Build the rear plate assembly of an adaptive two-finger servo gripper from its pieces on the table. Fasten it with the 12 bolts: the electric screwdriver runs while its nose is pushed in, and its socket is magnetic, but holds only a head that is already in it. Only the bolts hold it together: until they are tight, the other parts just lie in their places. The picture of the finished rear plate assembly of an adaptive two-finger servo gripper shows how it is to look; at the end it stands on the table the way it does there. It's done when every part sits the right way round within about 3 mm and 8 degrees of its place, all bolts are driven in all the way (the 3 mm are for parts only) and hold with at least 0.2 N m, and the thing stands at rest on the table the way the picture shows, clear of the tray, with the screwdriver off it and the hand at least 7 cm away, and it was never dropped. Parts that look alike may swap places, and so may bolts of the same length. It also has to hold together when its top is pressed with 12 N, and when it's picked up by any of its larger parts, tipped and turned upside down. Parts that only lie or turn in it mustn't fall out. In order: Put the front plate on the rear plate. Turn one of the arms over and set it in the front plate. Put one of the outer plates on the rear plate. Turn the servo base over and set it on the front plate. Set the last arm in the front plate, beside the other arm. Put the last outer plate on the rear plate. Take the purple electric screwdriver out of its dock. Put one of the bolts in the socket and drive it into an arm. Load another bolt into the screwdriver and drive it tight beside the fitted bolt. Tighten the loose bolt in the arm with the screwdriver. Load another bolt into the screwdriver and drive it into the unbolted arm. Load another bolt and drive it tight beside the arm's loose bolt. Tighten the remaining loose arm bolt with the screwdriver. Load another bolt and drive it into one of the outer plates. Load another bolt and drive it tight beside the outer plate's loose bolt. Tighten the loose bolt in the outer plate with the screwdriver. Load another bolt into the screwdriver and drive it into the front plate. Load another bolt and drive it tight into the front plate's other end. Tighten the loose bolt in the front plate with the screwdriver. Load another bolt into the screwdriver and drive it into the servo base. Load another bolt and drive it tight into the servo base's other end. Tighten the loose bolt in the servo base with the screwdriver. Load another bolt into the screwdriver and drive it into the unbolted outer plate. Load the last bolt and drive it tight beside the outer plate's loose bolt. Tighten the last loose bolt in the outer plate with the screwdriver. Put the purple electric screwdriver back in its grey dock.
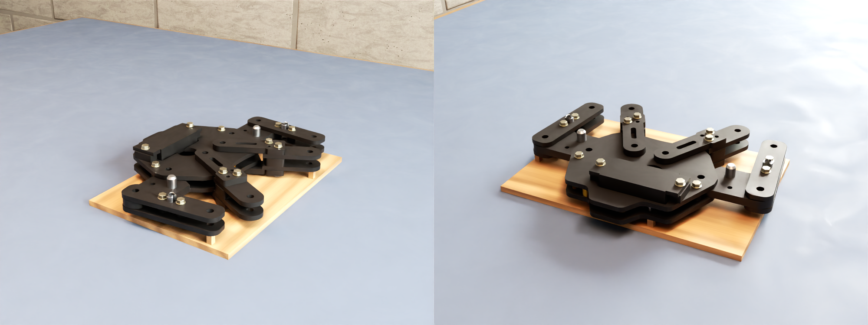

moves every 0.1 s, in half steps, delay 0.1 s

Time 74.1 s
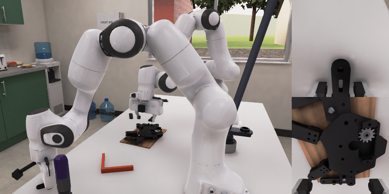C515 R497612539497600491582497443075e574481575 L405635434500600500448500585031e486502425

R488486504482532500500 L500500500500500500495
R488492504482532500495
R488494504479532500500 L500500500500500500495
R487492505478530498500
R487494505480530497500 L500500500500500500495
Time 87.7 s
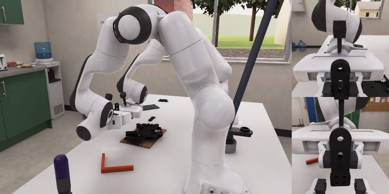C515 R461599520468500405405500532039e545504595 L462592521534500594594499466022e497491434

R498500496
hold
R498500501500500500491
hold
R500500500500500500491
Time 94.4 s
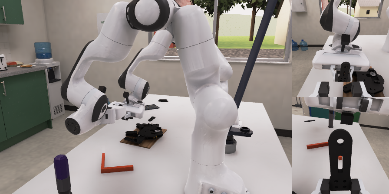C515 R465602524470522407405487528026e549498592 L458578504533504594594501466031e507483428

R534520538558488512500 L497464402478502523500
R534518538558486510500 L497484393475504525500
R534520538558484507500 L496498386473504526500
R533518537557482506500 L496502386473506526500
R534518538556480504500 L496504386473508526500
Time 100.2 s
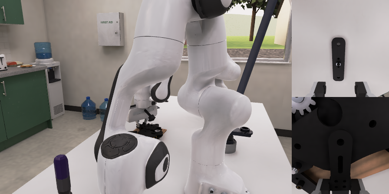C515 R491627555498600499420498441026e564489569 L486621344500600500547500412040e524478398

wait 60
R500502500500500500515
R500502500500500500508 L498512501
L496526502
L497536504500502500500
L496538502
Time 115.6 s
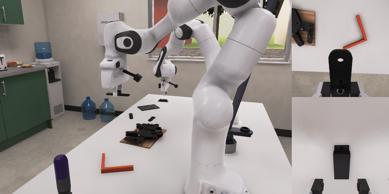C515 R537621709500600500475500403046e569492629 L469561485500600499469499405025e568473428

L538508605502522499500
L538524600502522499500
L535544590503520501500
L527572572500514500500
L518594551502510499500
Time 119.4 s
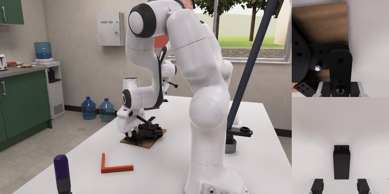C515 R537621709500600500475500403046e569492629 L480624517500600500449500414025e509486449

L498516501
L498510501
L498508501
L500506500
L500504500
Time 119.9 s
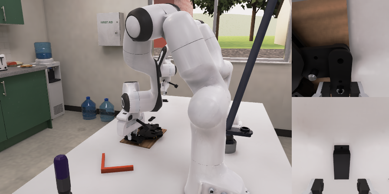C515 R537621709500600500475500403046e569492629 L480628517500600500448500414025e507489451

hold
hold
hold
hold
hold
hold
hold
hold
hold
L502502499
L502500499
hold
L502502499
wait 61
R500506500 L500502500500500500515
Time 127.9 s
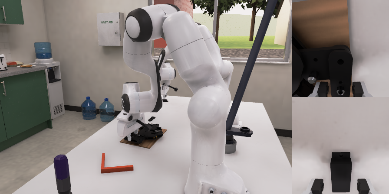C515 R537629709500600500475500403046e567496632 L480629517500600500448500414033e507489451

R499522498 L500492500
R499516498 L502472499
R500512500 L500450500
R500508500 L496428502
R500504500 L496412502
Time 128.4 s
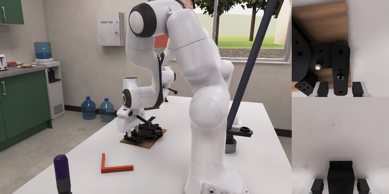C515 R537634709500600500475500403046e565500634 L480621517500600500448500414033e510486448

R500504500 L499396503
R500504500500500500495 L501390502
R499502498 L501388502499498498500
L502388504501496497500
R500500500500500500495 L503386514505492493500
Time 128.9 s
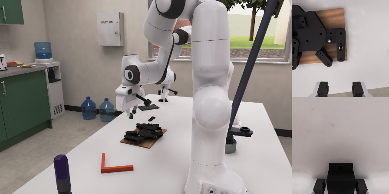C515 R537635709500600500475500403041e565500635 L480593518500600501449501414033e532474440

R500500500 L508400528511488487504
R500500500500500500495 L511432542516482483500
L512462548518478479500
R500500500500500500495 L512478548519476476500
L511486546519476476500
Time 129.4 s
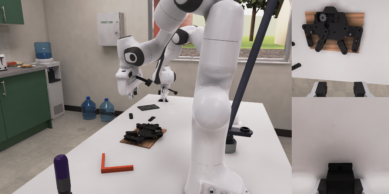C515 R537635709500600500475500403031e565500635 L483574527512598515464518409037e545472437

L511494546519478476500
L507498544518478474500
L503500539517478473500
R500494500 L497500538517478473504
R499482498 L495500537515480474500
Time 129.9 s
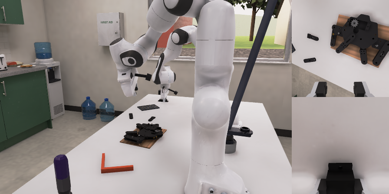C515 R537635709500600500475500403031e565500635 L485573538529589535490539408037e538473439

R499472498e502484483 L491498534514480472500
R500466500 L487498532514480470500
R501466502 L481498528514480470500
R499470503 L480498526514482470500
R500480500 L476500524513484468500e445520500
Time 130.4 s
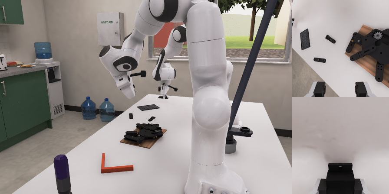C515 R536627709500600500475500403031e566496631 L482572547543574552519549415041e527476441

R500490500 L474498523512484467500
L467498520512484467504
L465498519512486467500
L458500515512486467500
L456502515511488465500
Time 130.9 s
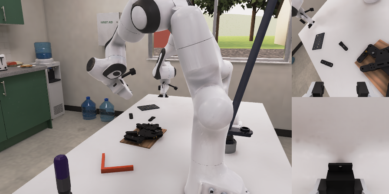C515 R536625709500600500475500403031e567495630 L474572553554553565546547424045e512482441

L457504514509490466500
L456510512509490466500
L461518512510492468500
L470532507506494474500
L481536503503498485500
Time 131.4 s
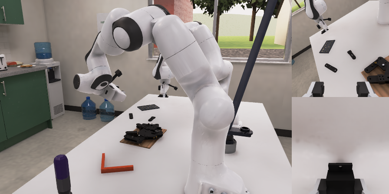C515 R536625709500600500475500403031e567495630 L463575556561530574565535432045e497493441

L492532502
L498524501
L500512500
L500504500500498500500
hold
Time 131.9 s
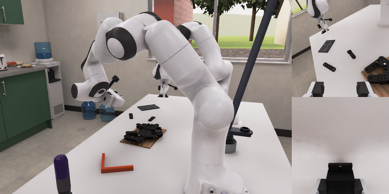C515 R536625709500600500475499403031e567495630 L461581557562526574567533433045e491499442

hold
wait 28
R500498500
R499482498
R498464496
R493446483495506503500
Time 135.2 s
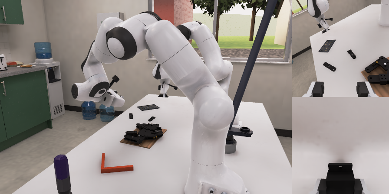C515 R536624708500600499475499403031e568494630 L461581557561526574567533433045e491499442

R486440462486514503500
R475444436478524505500
R466460411469532505500
R461472401464536505500
R454478397461536503500
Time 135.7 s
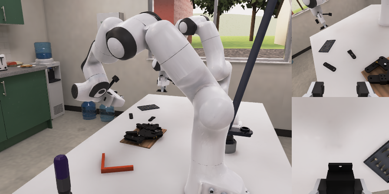C515 R532611696494599485459484410031e575485622 L461581557561526574567533433045e491499442

R454482397458536502500
R454482397457536500500
R453482396457536496500
R454482393456534494500
R454482393455532492500 L502504499501498497500
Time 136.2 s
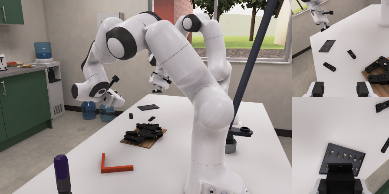C515 R520606668484588455432457441031e578481617 L461581557561526574567533433045e491499442

R454484397454530490500 L504510500500494496500
R453486396453528489500 L511516499500488491500
R455486395455528488500 L515518499499486489500
R457484394453526484500 L516522496500484487500
R458484396452522482500 L518524495501482486500
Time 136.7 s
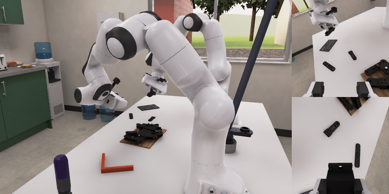C515 R507601640475566429416449483031e577481614 L463584557557523579574528438045e491499441

R458484396452520482500 L518528495500480484500
R456482396451518481500 L520528494502482483500
R457482398450516479500 L521528498503484480500
R460486399450514479500 L520530499503484480500
R458486400450512479500 L519528501503484480500e478522489
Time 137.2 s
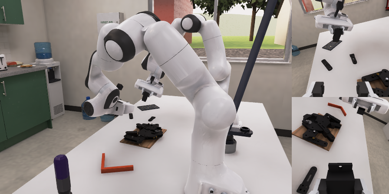C515 R496596612469536412408466519031e571484613 L468591556546513588586516452045e489500439

R458486400453508480500 L520528503506484481500
R462486407460506480500e464520488 L524526512506486481500
R467490420466504484500 L529524525507490483500
R474492434476502490500 L526516536505494488500
R480496450486502494500 L521510539502496492500
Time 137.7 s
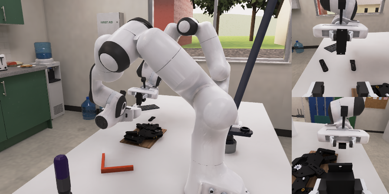C515 R486593588467506406406494533031e563489611 L474598559535502594594502465045e483508439

R485498463492502498500 L514500535
R490500473 L512500527
R494500480 L506498520
R494500485499500498500 L508500514
R498502492
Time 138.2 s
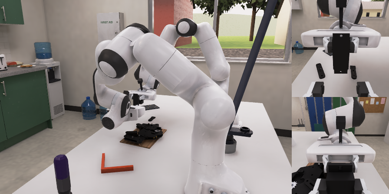C515 R482592578466500406406499534031e560490609 L478599567534500594594499466045e482512443

R501500497500500500500 L499500503
R500500500 L498500501
hold
hold
hold
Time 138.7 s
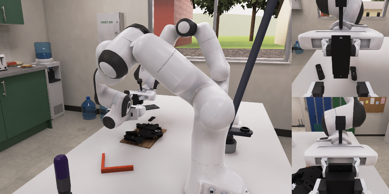C515 R482592577466500406406500534031e560490609 L479599568534500594594499466045e482512444

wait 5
L502500504
L506500515
L510500527
L512500530
L511500528
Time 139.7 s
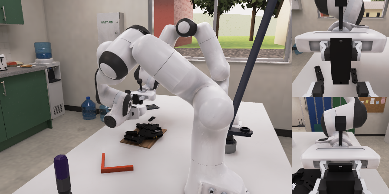C515 R482592577466500406406500534031e560490609 L480599572534500594594499466045e482513446

L509500525
L509500520
L503498514
L504500512
L505500509
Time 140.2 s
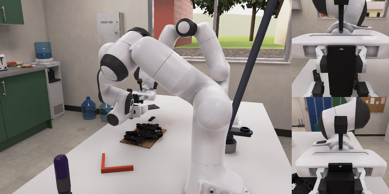C515 R482592577466500406406500534031e560490609 L482599577534500594594499466045e482515450

L503500505
hold
hold
L500500500500500500491
hold
hold
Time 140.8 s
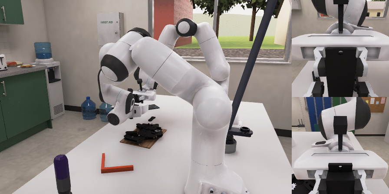C515 R482592577466500406406500534031e560490609 L483599578534500594594499466045e483516450

L500500500500500500491
L500500500500500500491
L500500500500500500491
hold
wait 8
R500500500500500500514
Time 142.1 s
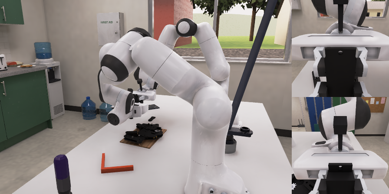C515 R482592577466500406406500534031e560490609 L483599578534500594594499466031e483516450

R500500500500500500509
hold
hold
hold
hold
R503500505
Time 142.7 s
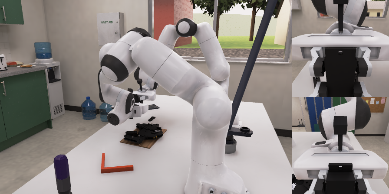C515 R482592577466500406406500534040e560490609 L483599578534500594594499466031e483516450

R505500518
R511500533
R515500544
R516500548
R515500544
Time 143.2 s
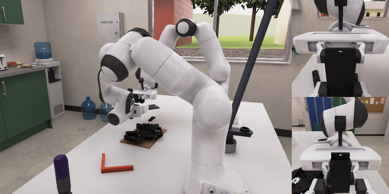C515 R484592584466500406406500534040e561490611 L483599578534500594594499466031e483516450

R512500530
hold
hold
R500500500
hold
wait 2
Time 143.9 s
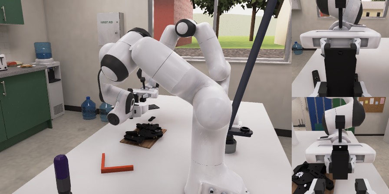C515 R486592590466500406406500534040e562490614 L483599578534500594594499466031e483516450

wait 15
R501502502504500503500 L501502497499500507500
R504502503510500510500 L505504493498502522500
R507502505518498517500 L511506487496502539500
R508504507526498523500 L517508482494504553500
R510506510531496529500 L522510477492508566500
R513506511535494531500 L526512472489514574500
